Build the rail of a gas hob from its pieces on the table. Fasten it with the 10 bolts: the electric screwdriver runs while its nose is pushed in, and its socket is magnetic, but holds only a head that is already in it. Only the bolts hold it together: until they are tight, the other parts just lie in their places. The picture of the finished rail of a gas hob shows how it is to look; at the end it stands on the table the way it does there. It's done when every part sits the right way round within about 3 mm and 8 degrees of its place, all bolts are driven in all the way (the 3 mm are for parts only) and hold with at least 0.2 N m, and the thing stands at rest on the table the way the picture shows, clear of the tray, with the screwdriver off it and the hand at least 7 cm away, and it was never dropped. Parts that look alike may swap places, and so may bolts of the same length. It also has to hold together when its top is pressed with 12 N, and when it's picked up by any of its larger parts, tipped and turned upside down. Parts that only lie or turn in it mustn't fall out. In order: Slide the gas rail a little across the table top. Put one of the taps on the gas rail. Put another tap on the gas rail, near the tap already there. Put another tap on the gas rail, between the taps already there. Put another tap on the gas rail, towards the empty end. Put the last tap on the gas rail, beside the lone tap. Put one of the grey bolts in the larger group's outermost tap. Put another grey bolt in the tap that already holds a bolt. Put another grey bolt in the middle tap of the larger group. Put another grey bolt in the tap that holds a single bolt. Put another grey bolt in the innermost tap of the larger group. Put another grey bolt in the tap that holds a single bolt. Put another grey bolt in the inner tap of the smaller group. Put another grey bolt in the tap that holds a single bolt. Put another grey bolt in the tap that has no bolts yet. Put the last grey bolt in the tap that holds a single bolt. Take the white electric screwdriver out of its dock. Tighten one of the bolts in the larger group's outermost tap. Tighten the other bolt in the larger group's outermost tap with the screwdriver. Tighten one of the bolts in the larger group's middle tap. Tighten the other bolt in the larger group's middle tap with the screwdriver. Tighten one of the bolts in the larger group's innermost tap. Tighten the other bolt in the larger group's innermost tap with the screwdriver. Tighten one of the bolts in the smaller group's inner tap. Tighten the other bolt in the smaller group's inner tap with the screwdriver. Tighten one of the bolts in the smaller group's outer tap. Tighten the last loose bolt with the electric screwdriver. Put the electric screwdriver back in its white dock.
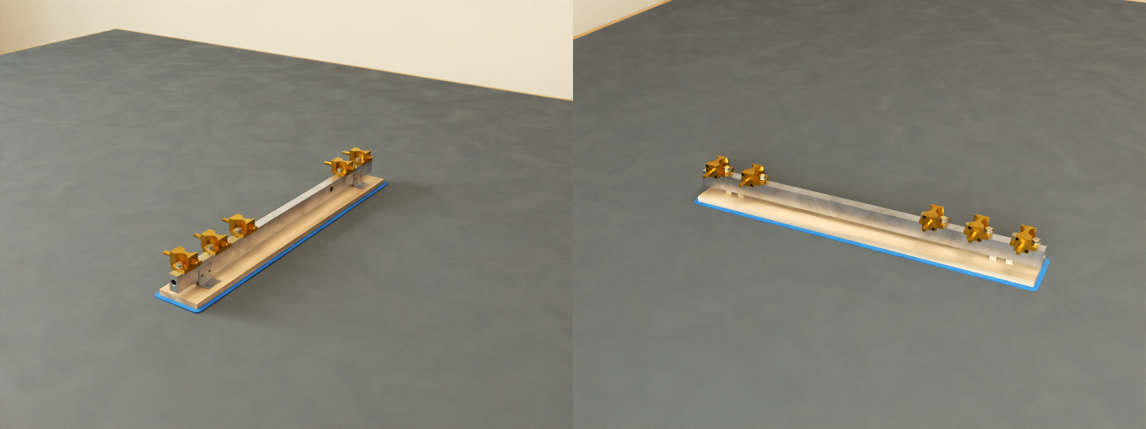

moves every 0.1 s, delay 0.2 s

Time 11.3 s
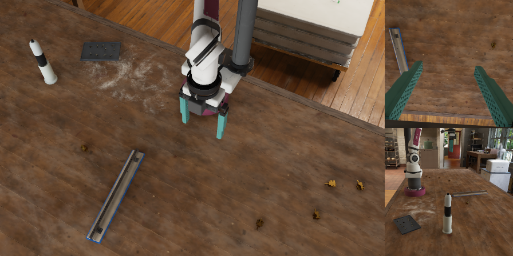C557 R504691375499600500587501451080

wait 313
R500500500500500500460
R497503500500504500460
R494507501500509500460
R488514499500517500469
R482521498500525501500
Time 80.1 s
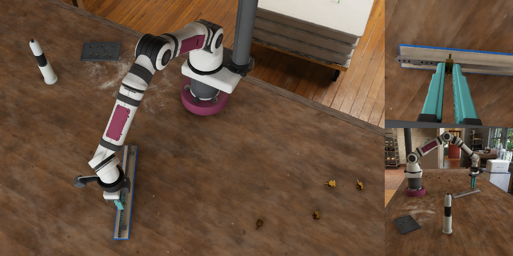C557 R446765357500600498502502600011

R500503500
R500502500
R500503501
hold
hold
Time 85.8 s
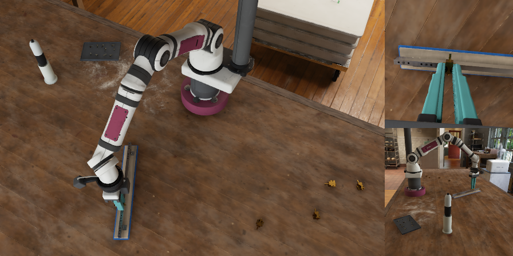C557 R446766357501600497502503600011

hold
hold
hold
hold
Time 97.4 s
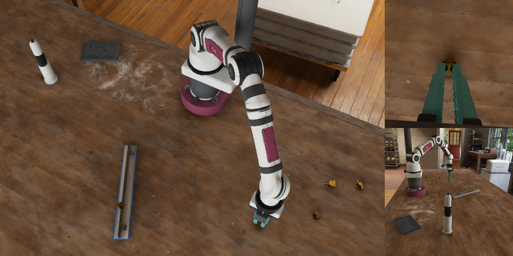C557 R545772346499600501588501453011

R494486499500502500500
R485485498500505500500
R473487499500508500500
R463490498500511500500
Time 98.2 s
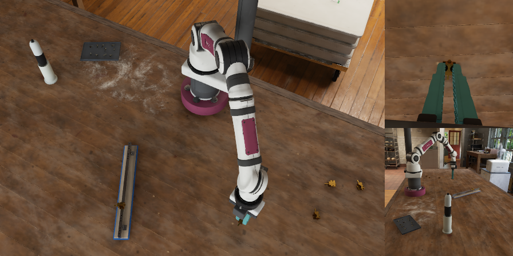C557 R527763345500600501577501436011

R451498496500515501500
R451497496500515501500
R451495495500515501500
R450495495500515501500
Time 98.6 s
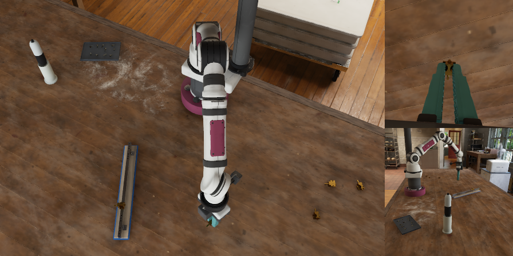C557 R506762343500600501560501420011

R449496494500515501500
R451496494500515501500
R453496495500515501500
R453497496499515501500
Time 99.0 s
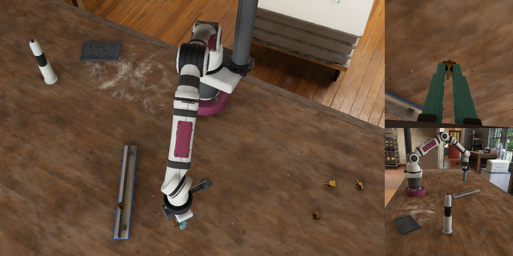C557 R484760341500600501541501409011

R453498496499515501500
R454499496500514501500
R455499496500514501500
R460501498499513501500
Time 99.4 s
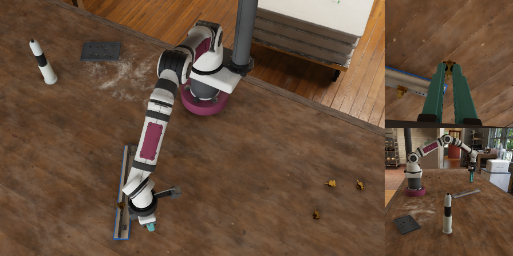C557 R464759339501600501519501402011

R468504499499511501500
R478505499500507501500
R486504500500503500500
R493502500
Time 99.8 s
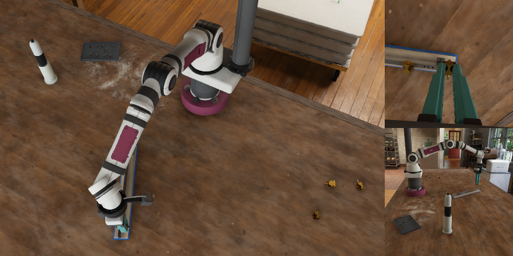C557 R447760339500600501500501400011

hold
hold
hold
hold
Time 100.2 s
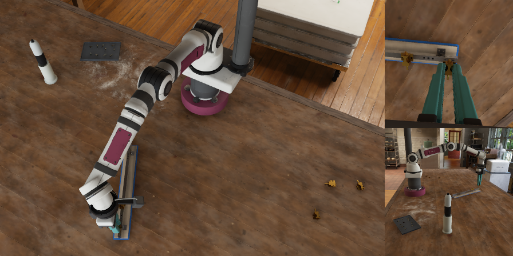C557 R445760339501600501500501400011

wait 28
R500502500
R500504500499501501500
R500507500
R500508500
R500508500499500500500
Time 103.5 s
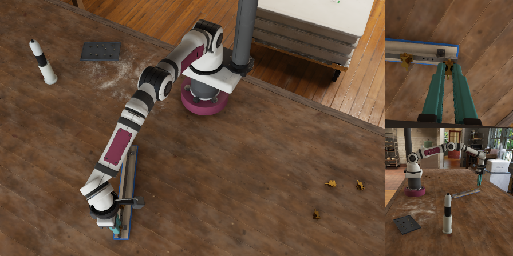C557 R445762339500600500499500400011

R500506500
R500504499
R500504499
R500503499
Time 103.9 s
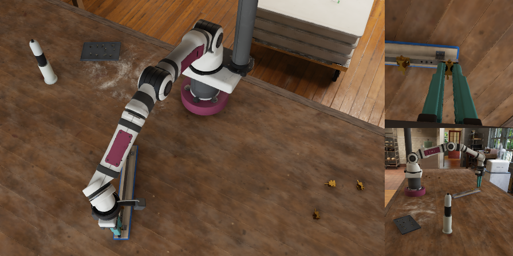C557 R445765339500600499499499400011

R500502500
R500502500
hold
hold
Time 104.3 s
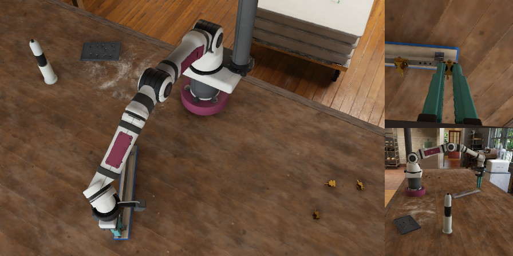C557 R445766338500600499499499400011

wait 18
R500503500502500500500
R500503501504500500500
R500503501503500500500
R500503501502500500500
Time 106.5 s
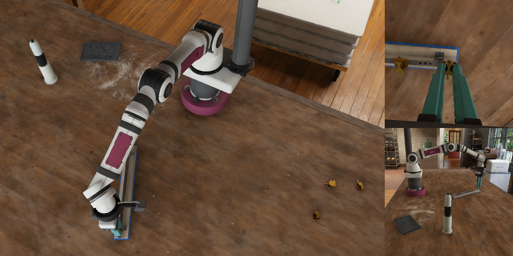C557 R445766339500600502499502400011

R499503501
R499503502
R499502502
R499502502501500501500
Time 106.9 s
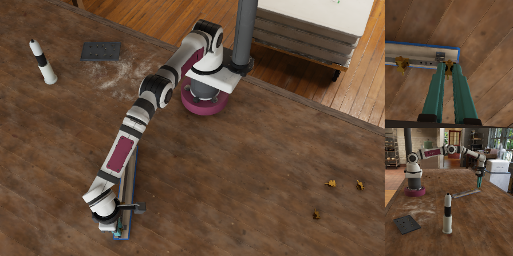C557 R445766339500600504499504400011

R499502502500500501500
R499503502498500500500
R499502502497500500500
R500502501498500500500
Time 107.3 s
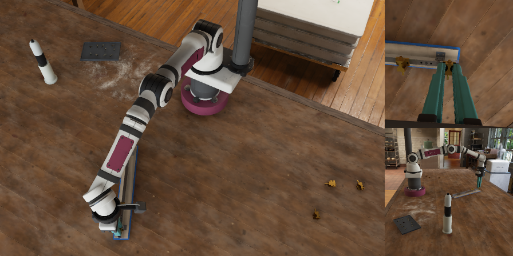C557 R445766339500600502499502400011

R500502500
R500502499500500500500
hold
hold
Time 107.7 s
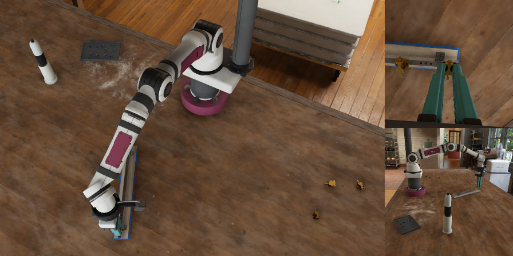C557 R445766339500600500499500400011

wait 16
R500502499499500500515
R500501499499500500507
hold
R500500500500500500500
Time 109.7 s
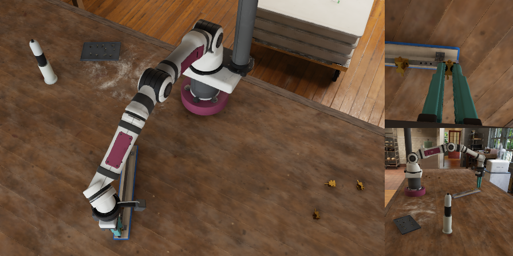C557 R445766339500600499499499400011

hold
hold
hold
hold
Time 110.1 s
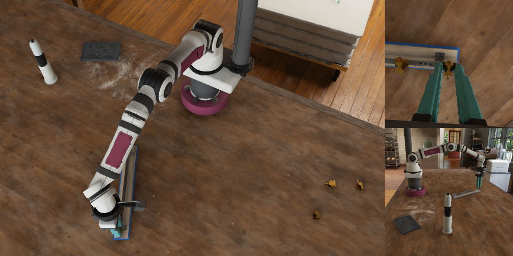C557 R445766339500600499499499400018

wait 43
R500498499
R500496499
R502492500500498500500
R506486500500495500507
R515485501500487500500
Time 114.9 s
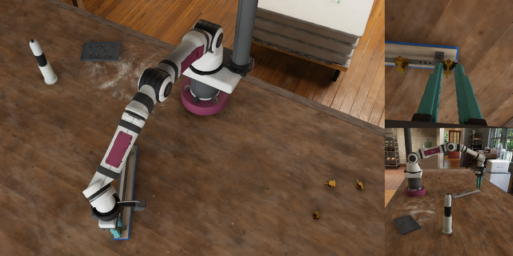C557 R446764338500600499500499400018

R526487502500477500500
R536492502500467500500
R542498504501458501500
R547501505501454501500
